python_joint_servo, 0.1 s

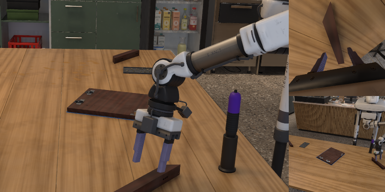R joints -82 109 112 125 103 60 -90, 634 201 72, 19 17 -97, -68 74 -1, 66. Torso joints 633. Base. Camera 828 1247 591, -16 -94 -31, -99 15 5
arm.servo_j([-1.424, 1.905, 1.959, 2.190, 1.802, 1.046, -1.575])
arm.gripper.move(0.066)
torso.move(0.633)
base.move(0.000, 0.000, 0.000)

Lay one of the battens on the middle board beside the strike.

arm.servo_j([-1.423, 1.902, 1.963, 2.189, 1.808, 1.045, -1.577])
arm.gripper.move(0.044)
